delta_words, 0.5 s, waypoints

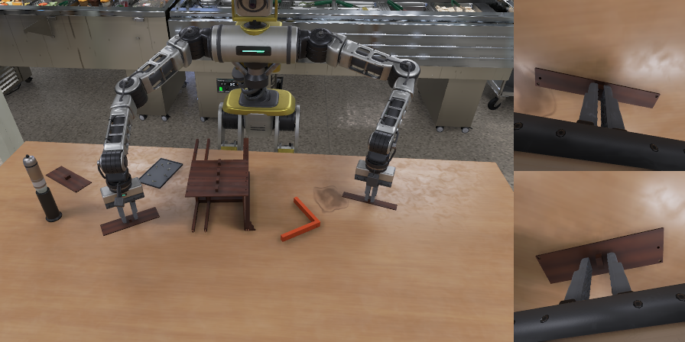R -404 868 907, 0 100 1, -89 0 -46, 24. L 350 871 987, 0 100 -1, 92 0 -39, 7. Base. Camera 888, -1 61 79, 100 1 0

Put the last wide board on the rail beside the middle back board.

R down 3 tipaway 0 L right 0 tipaway 0 close 7
